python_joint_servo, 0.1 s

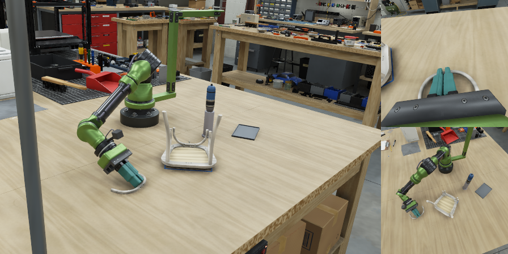R joints 32 67 -43 82 73 98 20, 428 -371 20, 77 26 -58, 32 -95 0, 6. Camera 1208 -1032 596, -62 70 -36, 73 68 6
arm.servo_j([0.562, 1.161, -0.745, 1.427, 1.277, 1.711, 0.341])
arm.gripper.move(0.006)

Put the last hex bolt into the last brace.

arm.servo_j([0.562, 1.163, -0.743, 1.427, 1.280, 1.709, 0.339])
arm.gripper.move(0.021)
